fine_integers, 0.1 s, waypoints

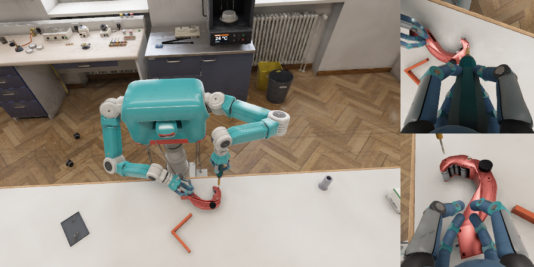R 364 116 823, 21 80 -57, 59 -57 -58, 15, tips 0 -15 123, 15 0 123, 0 14 123, -15 0 123. L 348 267 1010, -1 -1 -100, -89 46 0, 25, tips 0 20 122, 19 0 123, 0 -19 123, -20 0 123. Base. Camera 956 196 1930, -67 -1 -74, 2 100 -4
36406,11566,82253,-21561,-5926,-5897,1508,0,-1473,12349,1499,0,12315,0,1375,12265,-1489,0,12307,34846,26684,100959,16289,-26732,122,2550,0,2018,12249,1924,0,12294,0,-1872,12261,-1965,0,12267,0,0,0

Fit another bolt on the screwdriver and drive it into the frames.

36436,11485,81899,-21506,-5801,-5884,2235,0,-1466,12349,1500,0,12319,0,2223,12513,-1695,0,12385,34746,26625,99919,16289,-26728,121,1018,100,192,11232,-976,-300,10493,300,925,10562,723,-300,10632,53,-1,1
